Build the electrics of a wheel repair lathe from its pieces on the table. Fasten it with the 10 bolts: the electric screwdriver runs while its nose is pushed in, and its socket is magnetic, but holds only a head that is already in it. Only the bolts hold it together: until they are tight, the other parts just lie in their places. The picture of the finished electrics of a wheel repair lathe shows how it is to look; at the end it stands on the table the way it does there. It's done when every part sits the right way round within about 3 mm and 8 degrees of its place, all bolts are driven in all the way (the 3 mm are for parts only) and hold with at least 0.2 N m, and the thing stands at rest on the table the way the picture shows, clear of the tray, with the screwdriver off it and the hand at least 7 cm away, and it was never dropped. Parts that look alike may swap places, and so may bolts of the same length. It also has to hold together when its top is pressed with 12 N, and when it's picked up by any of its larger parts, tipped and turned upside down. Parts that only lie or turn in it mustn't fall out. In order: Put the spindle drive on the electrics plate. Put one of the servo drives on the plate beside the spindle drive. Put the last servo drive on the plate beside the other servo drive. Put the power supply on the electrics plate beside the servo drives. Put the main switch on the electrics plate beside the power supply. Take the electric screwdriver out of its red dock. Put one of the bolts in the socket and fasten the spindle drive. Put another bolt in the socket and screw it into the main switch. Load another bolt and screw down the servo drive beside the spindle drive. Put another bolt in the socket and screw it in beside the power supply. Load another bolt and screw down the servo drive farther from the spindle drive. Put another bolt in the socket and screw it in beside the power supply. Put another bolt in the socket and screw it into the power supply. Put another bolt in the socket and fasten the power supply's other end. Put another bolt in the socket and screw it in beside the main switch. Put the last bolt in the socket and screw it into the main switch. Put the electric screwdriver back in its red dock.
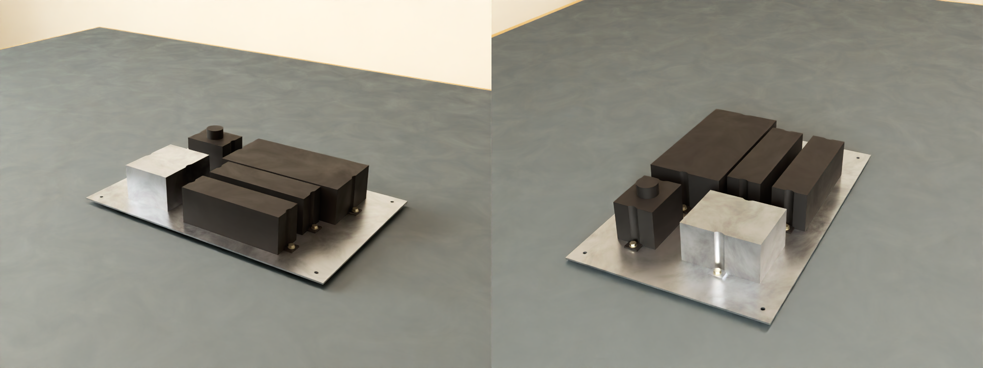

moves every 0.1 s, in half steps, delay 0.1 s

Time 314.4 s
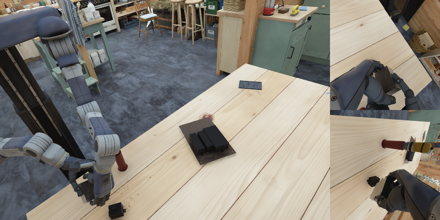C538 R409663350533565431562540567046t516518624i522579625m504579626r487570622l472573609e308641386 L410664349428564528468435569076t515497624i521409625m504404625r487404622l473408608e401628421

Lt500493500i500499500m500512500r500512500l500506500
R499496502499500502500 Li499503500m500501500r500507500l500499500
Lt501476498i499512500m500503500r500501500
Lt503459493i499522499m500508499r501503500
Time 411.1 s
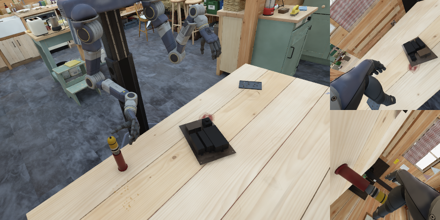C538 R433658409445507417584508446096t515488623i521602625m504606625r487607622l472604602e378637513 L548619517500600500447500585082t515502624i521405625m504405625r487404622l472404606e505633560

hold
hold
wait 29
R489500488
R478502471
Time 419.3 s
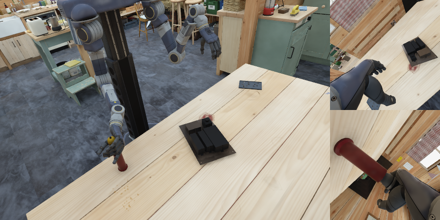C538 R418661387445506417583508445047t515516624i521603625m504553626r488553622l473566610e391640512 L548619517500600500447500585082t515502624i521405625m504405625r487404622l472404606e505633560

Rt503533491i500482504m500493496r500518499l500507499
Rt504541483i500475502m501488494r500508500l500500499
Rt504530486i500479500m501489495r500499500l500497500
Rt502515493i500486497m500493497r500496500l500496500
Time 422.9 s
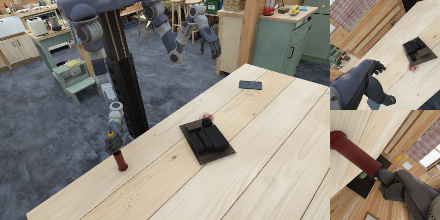C538 R418653387445506417583508445000t535564603i520539576m506531568r491530566l479532569e390640513 L548619517500600500447500585082t515502624i521405625m504405625r487404622l472404606e505633560

R499452502l499508477
R499448502t499503497i500504480l499508477
R501444503t499503498m498514495
R499442504l499508476
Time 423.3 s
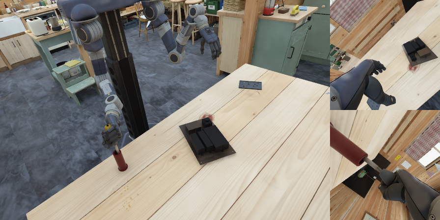C538 R418642387445506417583508445000t535565602i520539575m506531568r491529565l480531568e390640513 L548619517500600500447500585082t515502624i521405625m504405625r487404622l472404606e505633560

R499442504i500504479l499508477
R501440503t499503498m498515495r498512489
R502446501i500504478m498515496
R502454501t498504498
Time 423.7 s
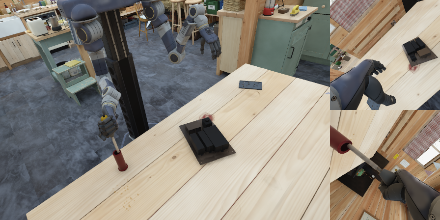C538 R418630387445507417583508446000t535565602i520538574m506531568r491529565l480531568e393640512 L548619517500600500447500585082t515502624i521405625m504405625r487404622l472404606e505633560

R499464502
R496476502
R496484502m499516497
R499488502r498513490
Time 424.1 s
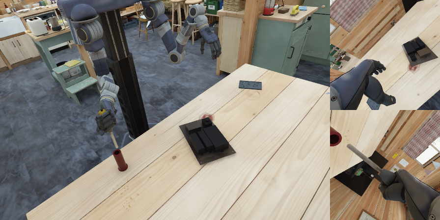C538 R418625387445507417583508445000t535565602i520538574m506532569r491529565l480531568e395640511 L548619517500600500447500585082t515502624i521405625m504405625r487404622l472404606e505633560

R499490502
Rt498505498
R498496503i499504478m498516497
hold
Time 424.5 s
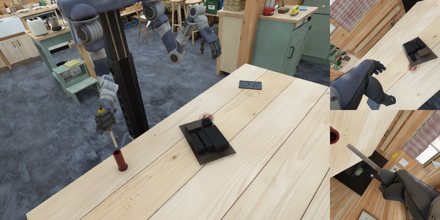C538 R418623387445507417583508445000t534565603i520538574m505532569r491529566l480531568e396640510 L548619517500600500447500585082t515502624i521405625m504405625r487404622l472404606e505633560

Rt498505497
Rt498505496
Rm499516498
hold
Rt499505496m499517498
hold
Ri500504478
hold
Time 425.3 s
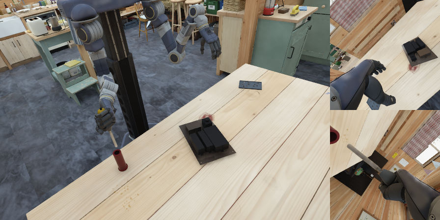C538 R418623387445507417583508445000t535565602i520538574m505536573r491529566l480531568e396640510 L548619517500600500447500585082t515502624i521405625m504405625r487404622l472404606e505633560

Rr497513490
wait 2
Rm500512493
Rl498508478
Rr498513491
Rt498505497m500511492
hold
Rm500511491
hold
Rm501510491
hold
Rm500510491
Rm500510490
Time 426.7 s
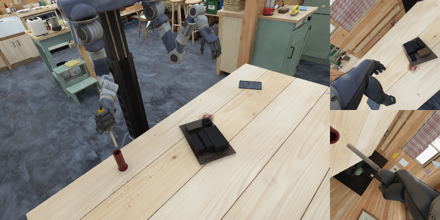C538 R418623387445507417583508445000t535565602i520538574m506535572r491529566l480531568e396640510 L548619517500600500447500585082t515502624i521405625m504405625r487404622l472404606e505633560

hold
hold
Rm500510490
Rm500510489
hold
Rt498506496
Rm500510489
Rm500509488
hold
hold
Rm500509488
hold
Rm500509487
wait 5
Rt497506496
Rm500509487
hold
hold
hold
Ri499505479
Rr498514492
Rm500509486
Rt498506495
hold
hold
B500502500
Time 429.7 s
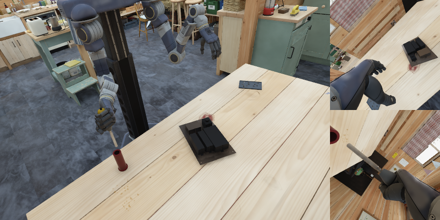C538 R418623387445507417583508445000t534566601i520538574m506534571r491529566l480531568e396640510 L548619517500600500447500585082t515502624i521405625m504405625r487404622l472404606e505633560

B502508500
Rt499505497 B505517500
B507526500
R510494507 B509535500
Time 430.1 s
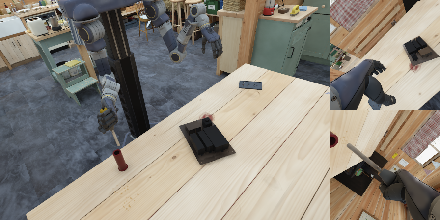C538 R423624389445507417583508445000t534566601i520538574m506534571r491529566l480531568e402640513 L553618519501600500447500585082t515502624i521405625m504405625r487404622l472404606e511633563

B511543500
Ri500504479 B512549499
B514554499
B515559500
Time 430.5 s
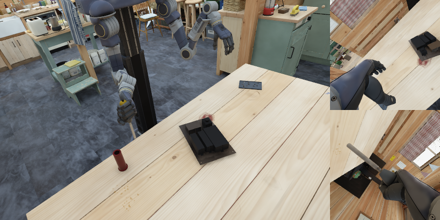C538 R443623400445507417583508445000t535565601i520538574m506534571r491529566l480531567e421640523 L573619529500600500447500585082t515502624i521405625m504405625r487404622l472404606e530633572

B516563500
B517565500
Rt498505497 B517566500
B517566500
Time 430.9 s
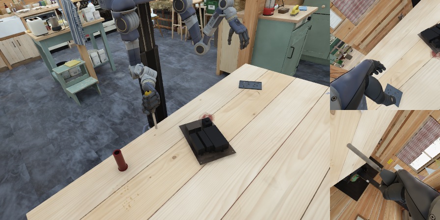C538 R469623413445507417583508445000t535565601i520538574m506534571r491529566l480531567e447640537 L600619543500600500447500585082t515502624i521405625m504405625r487404622l472404606e556633586

B517565499
B516562499
B514558500
B513553500
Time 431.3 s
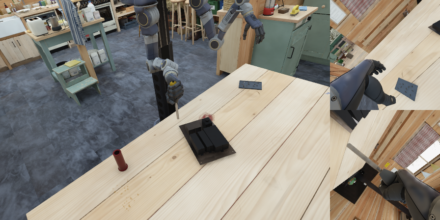C538 R494623426445506417583508445000t535565602i520538574m506534571r491529566l480531567e472640550 L625619556500600500448500585082t515502624i521405625m504405625r487404622l472404606e581633599

B512547500
B510539500
B508531500
B506523499
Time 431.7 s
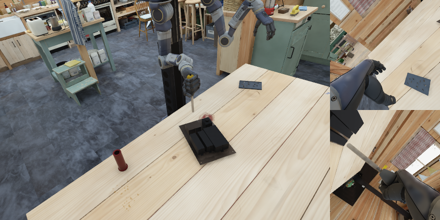C538 R510623434445506417583508445000t535565602i520538574m506534571r491529566l480531567e485640557 L640619564500600500448500585082t515502624i521405625m504405625r487404622l472404606e595633606

Rl497507478 B504515500
hold
hold
hold
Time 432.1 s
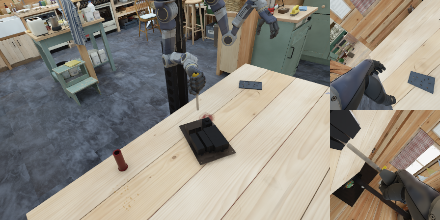C538 R514623436445506417583508445000t535565602i520538574m506534571r491529566l479530567e492640560 L645619566500600500448500585082t515502624i521405625m504405625r487404622l472404606e601633609

hold
Rl498508478
Rm499509486
Ri499505479
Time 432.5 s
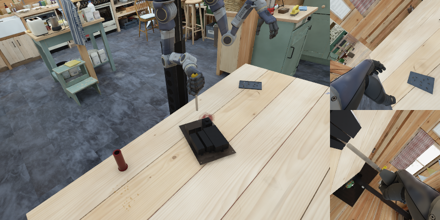C538 R514623436445507417583508445000t535565602i520538574m505534571r491529566l480530567e492640560 L644619566500600500448500585082t515502624i521405625m504405625r487404622l472404606e601633609

hold
Rt499505497
hold
hold
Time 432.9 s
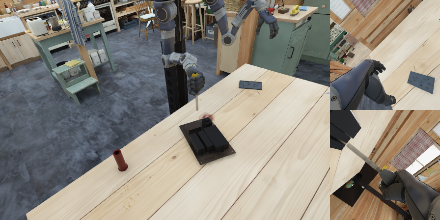C538 R514623436445507417583508445000t535565602i520538574m505534571r491529566l480530567e492640560 L644619566500600500448500585082t515502624i521405625m504405625r487404622l472404606e601633609

Rm500509486
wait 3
Ri500505479l499508478 Li499499500m500503500
Lt500503500i498496500m500520495r500509500l500503501
Lt500507500i496492500m501539480r501539487l502525503
Lt500509499i495491499m501542461r502553463l506551488
